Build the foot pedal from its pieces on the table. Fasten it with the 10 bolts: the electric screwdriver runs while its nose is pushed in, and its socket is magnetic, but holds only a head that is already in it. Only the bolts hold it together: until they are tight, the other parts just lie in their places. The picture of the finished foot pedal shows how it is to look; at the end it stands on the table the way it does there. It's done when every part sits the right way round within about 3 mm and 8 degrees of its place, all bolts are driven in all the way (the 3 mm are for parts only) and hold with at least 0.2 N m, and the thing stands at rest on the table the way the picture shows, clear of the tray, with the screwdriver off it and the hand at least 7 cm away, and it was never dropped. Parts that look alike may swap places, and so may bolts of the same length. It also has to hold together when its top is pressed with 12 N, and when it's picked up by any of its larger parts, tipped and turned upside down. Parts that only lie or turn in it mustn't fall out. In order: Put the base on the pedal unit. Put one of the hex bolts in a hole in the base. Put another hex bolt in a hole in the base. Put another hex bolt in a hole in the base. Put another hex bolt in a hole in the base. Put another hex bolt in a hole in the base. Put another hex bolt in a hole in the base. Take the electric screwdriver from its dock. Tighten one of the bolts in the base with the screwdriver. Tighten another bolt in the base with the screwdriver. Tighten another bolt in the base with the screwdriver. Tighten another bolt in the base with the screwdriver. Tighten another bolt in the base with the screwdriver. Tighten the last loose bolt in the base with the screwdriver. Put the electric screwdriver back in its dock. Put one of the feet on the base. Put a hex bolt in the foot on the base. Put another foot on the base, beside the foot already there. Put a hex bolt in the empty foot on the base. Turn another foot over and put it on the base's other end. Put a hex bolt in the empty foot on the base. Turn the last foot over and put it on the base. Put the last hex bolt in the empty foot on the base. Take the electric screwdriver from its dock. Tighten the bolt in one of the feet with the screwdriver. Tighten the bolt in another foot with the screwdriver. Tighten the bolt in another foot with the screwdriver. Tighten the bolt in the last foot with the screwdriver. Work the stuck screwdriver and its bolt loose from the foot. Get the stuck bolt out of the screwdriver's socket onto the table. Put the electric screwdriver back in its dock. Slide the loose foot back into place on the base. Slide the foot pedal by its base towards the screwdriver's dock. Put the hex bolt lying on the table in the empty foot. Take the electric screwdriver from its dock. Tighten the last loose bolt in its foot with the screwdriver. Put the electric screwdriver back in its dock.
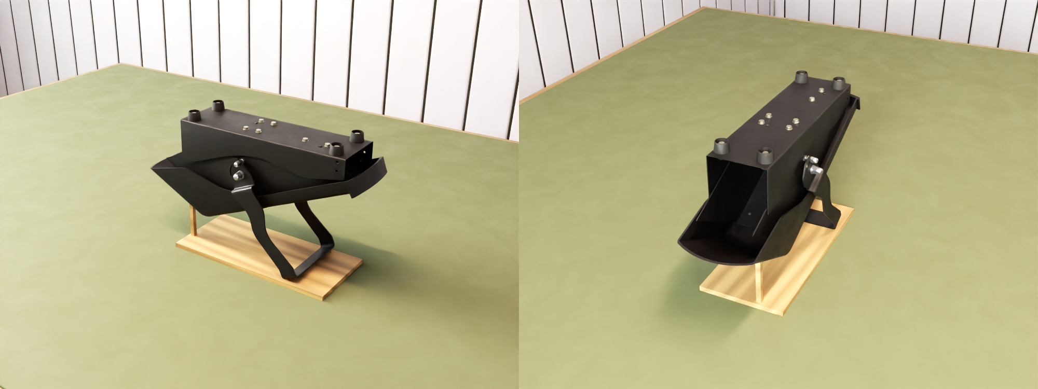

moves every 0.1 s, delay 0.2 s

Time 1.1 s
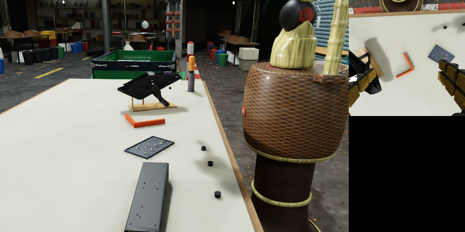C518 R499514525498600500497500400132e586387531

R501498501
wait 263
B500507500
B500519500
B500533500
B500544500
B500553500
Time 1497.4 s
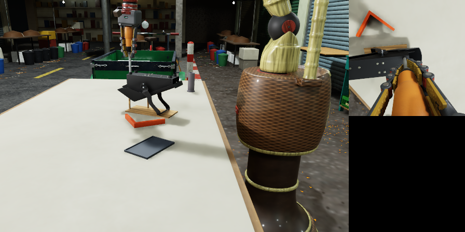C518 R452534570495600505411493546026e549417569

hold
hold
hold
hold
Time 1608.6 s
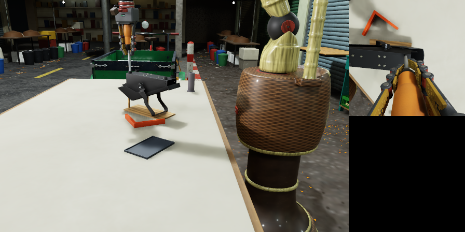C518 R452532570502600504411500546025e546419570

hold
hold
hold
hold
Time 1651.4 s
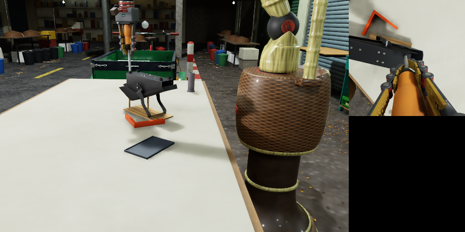C518 R452532570502600504411500546025e546419569

hold
hold
hold
hold
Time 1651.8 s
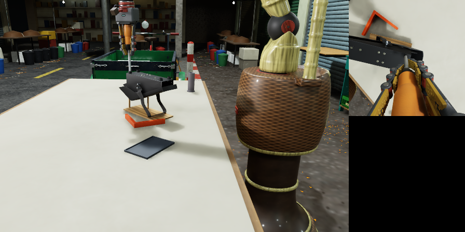C518 R452532570502600504411500546025e546418569

hold
hold
hold
hold
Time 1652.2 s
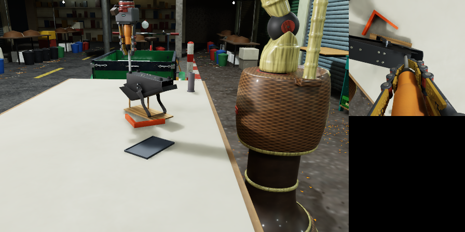C518 R452532570502600504411500546025e546419569

hold
hold
hold
hold
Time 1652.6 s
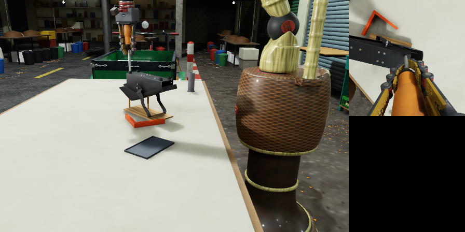C518 R452532570502600504411500546025e546418569

hold
hold
hold
hold
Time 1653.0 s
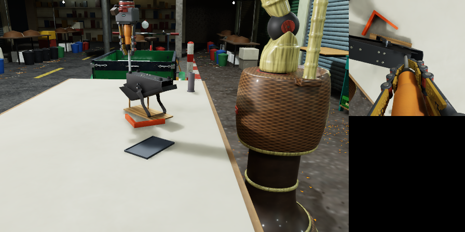C518 R452532570502600504411500546025e547418569

hold
hold
hold
hold
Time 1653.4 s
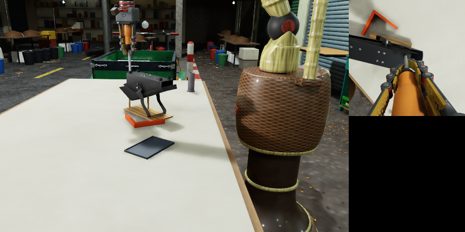C518 R452532570502600504411499546025e547418569

hold
hold
hold
hold
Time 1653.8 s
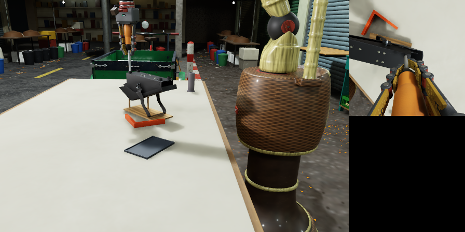C518 R452532570502600505411499546025e547418569

hold
hold
hold
hold
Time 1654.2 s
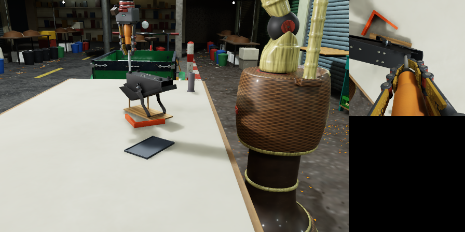C518 R452532570502600504411500546025e547418569

hold
hold
hold
hold
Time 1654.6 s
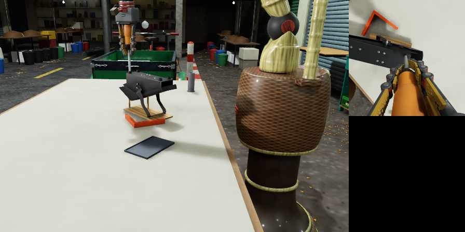C518 R452532570502600504411500546025e547418569

hold
hold
hold
hold
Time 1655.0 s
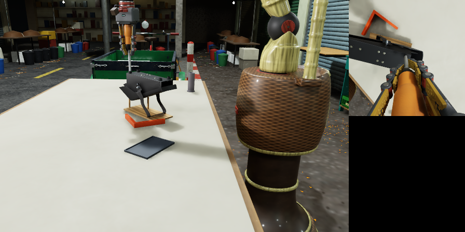C518 R452532570502600504411500546025e547418569

hold
hold
hold
hold
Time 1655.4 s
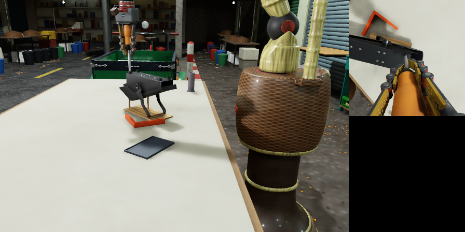C518 R452532570502600504411500546025e547418570

hold
hold
hold
hold
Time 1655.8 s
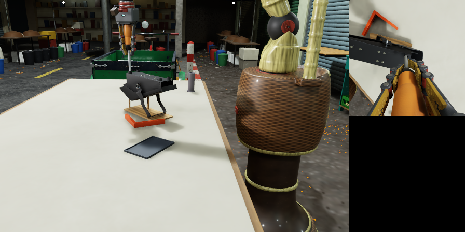C518 R452532570502600505411499546025e547418569

hold
hold
hold
hold
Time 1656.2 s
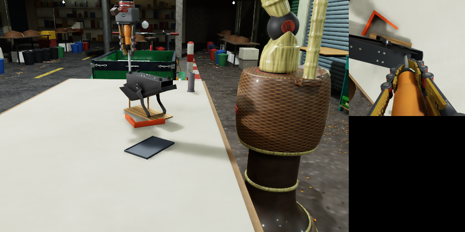C518 R452532570502600504411500546025e547418569

hold
hold
hold
hold
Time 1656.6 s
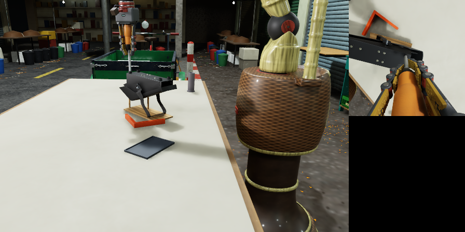C518 R452532570502600505411500546025e547418569

hold
hold
hold
hold
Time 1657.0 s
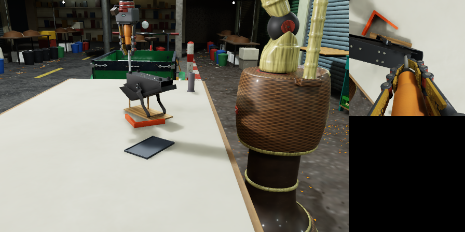C518 R452532570502600504411500546025e546419569

hold
hold
hold
hold
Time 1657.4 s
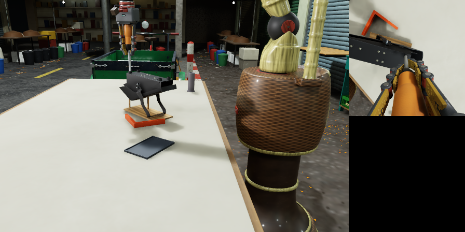C518 R452532570502600504411500546025e547418569

hold
hold
hold
hold
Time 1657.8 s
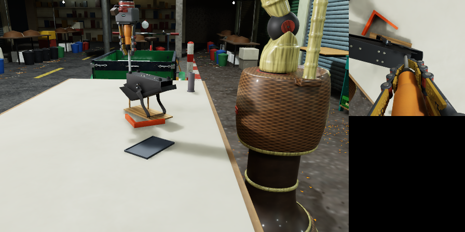C518 R452532570502600504411500546025e547418569

hold
hold
hold
hold
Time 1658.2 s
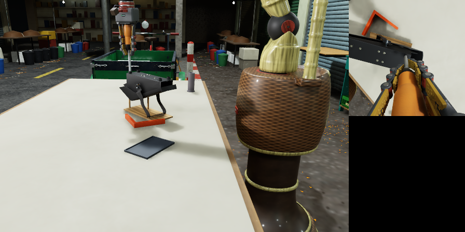C518 R452532570502600504411500546025e546419569

hold
hold
hold
hold
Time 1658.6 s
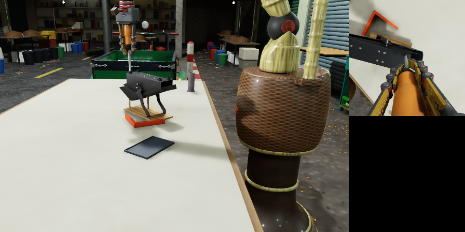C518 R452532570502600504411500546025e546419569

hold
hold
hold
hold
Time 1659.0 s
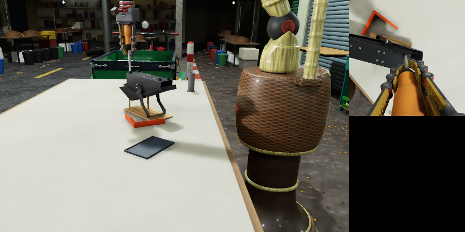C518 R452532570502600504411500546025e547418569

hold
hold
hold
hold
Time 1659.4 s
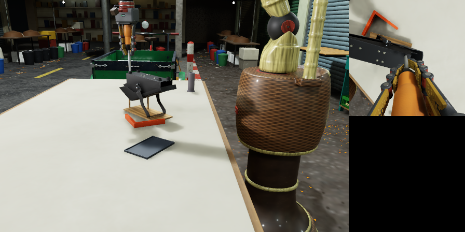C518 R452532570502600504411500546025e546419569

hold
hold
hold
hold
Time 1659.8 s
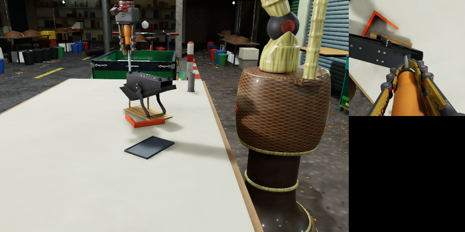C518 R452532570502600504411500546025e546419569

hold
hold
hold
hold
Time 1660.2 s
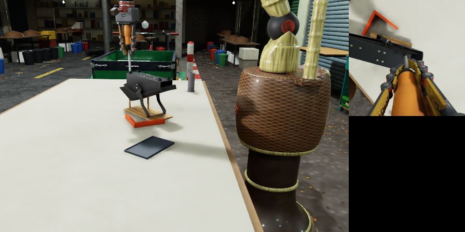C518 R452532570502600504411500546025e546419569

hold
hold
hold
hold
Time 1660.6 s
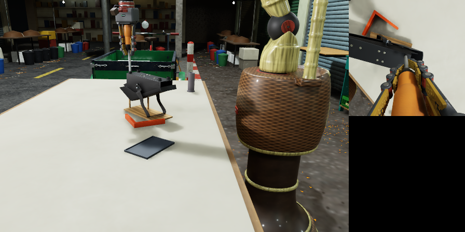C518 R452532570502600505411499546025e547418569

hold
hold
hold
hold
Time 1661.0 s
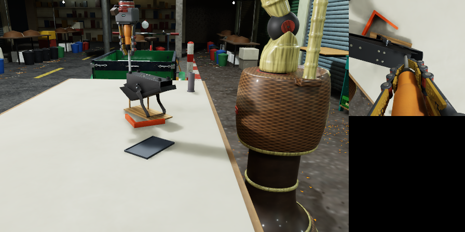C518 R452532570502600504411500546025e546419569

hold
hold
hold
hold
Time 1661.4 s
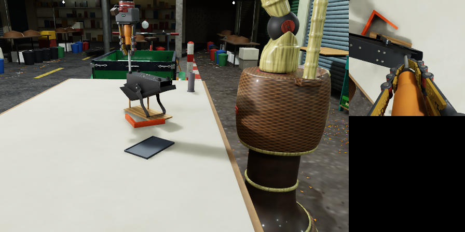C518 R452532570502600505411499546025e547418569

hold
hold
hold
hold
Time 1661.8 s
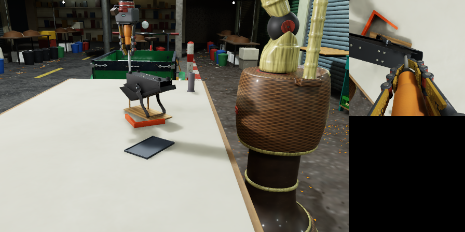C518 R452532570501600505411499546025e547418569

hold
hold
hold
hold
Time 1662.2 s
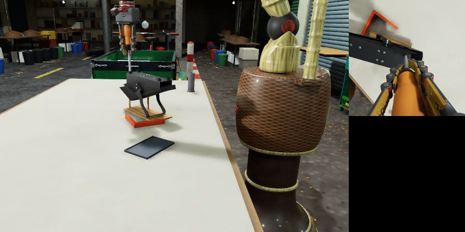C518 R452532570502600505411499546025e547418569

hold
hold
hold
hold
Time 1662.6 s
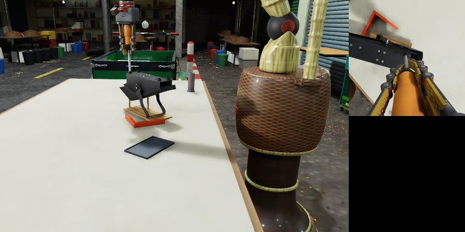C518 R452532570502600504411500546025e547418569

hold
hold
hold
hold
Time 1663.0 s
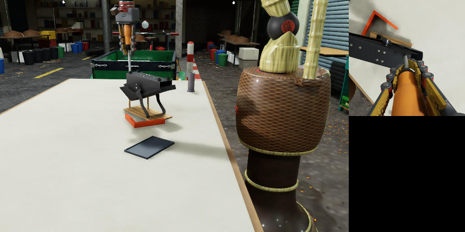C518 R452532570502600504411500546025e547418569

hold
hold
hold
hold
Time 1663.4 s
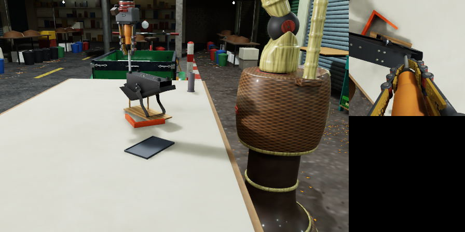C518 R452532570502600504411500546025e547418569

hold
hold
hold
hold
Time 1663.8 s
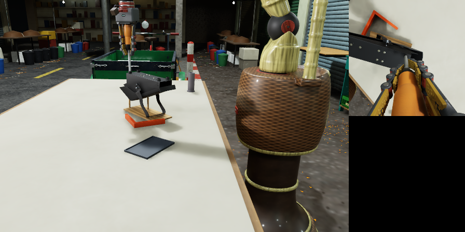C518 R452532570502600504411500546025e547418569

hold
hold
hold
hold
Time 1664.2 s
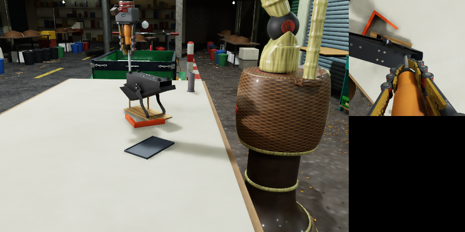C518 R452532570502600504411500546025e547418569

hold
hold
hold
hold
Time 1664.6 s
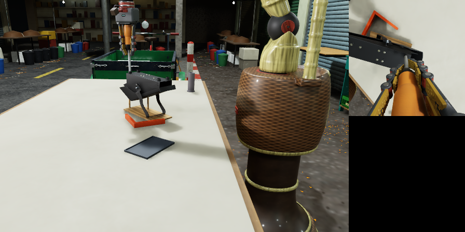C518 R452532570502600504411500546025e547418570

hold
hold
hold
hold
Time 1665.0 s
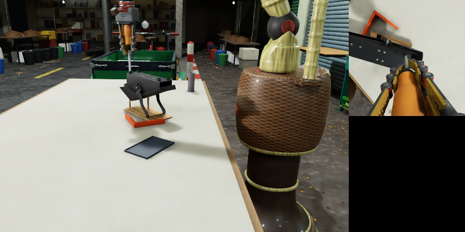C518 R452532570502600504411500546025e546419569

hold
hold
hold
hold
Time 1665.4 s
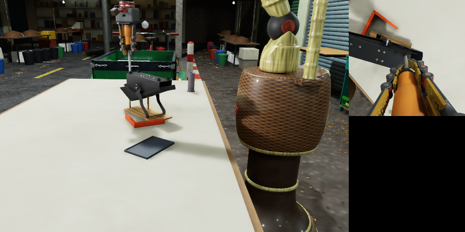C518 R452532570502600504411500546025e547418569

hold
hold
hold
hold
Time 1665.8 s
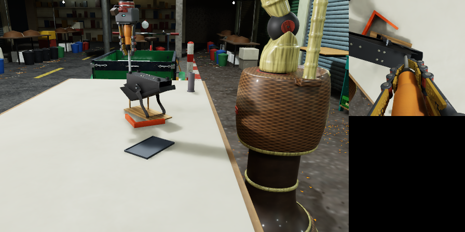C518 R452532570502600504411500546025e546419570

hold
hold
hold
hold
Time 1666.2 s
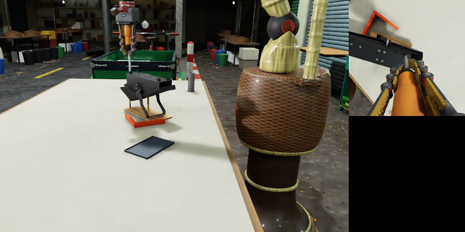C518 R452532570502600504411500546025e547418570

hold
hold
hold
hold
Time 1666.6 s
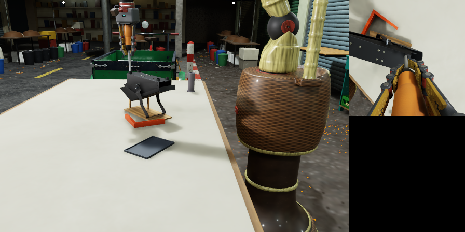C518 R452532570502600504411500546025e547418569

hold
hold
hold
hold
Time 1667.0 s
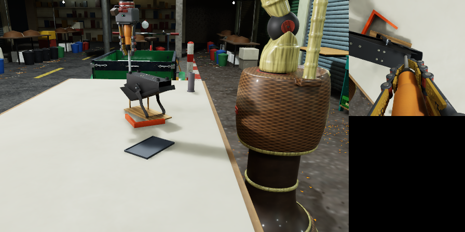C518 R452532570502600504411499546025e547418569

hold
hold
hold
hold
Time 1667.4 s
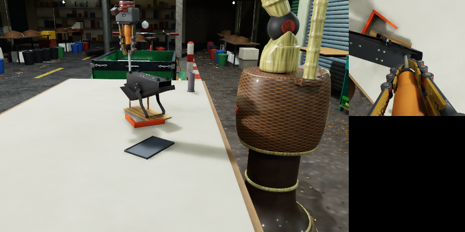C518 R452532570501600505411499546025e547418569

hold
hold
hold
hold
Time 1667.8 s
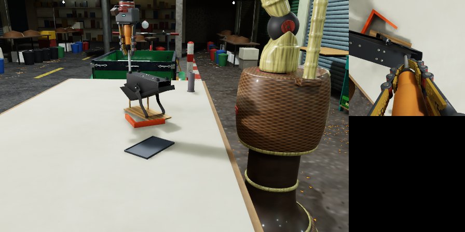C518 R452532571501600506411499546025e547418569

hold
hold
hold
hold
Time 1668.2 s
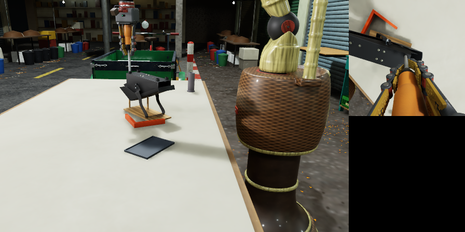C518 R452532570501600505411499546025e547418569

hold
hold
hold
hold
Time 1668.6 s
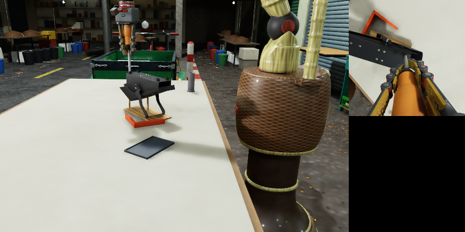C518 R452532570502600504411500546025e547418569

hold
hold
hold
hold
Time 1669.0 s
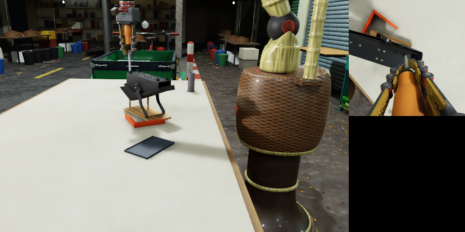C518 R452532570502600505411499546025e547418569

hold
hold
hold
hold
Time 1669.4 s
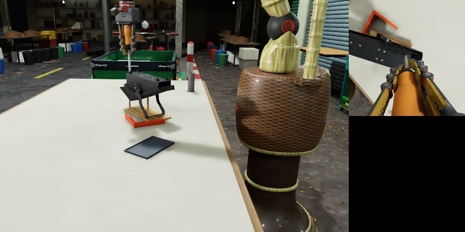C518 R452532570502600504411500546025e547418569

hold
hold
hold
hold
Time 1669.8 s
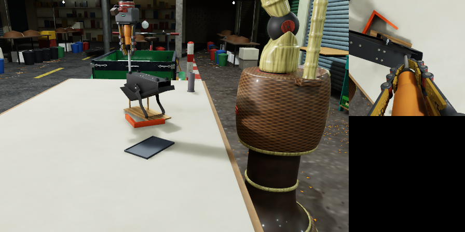C518 R452532570502600504411500546025e547418569

hold
hold
hold
hold
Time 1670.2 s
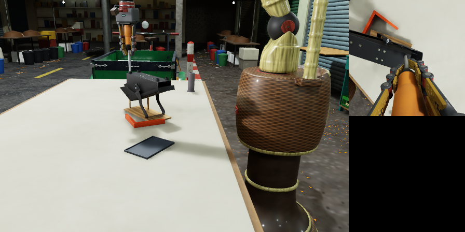C518 R452532570502600504411500546025e546419569

hold
hold
hold
hold
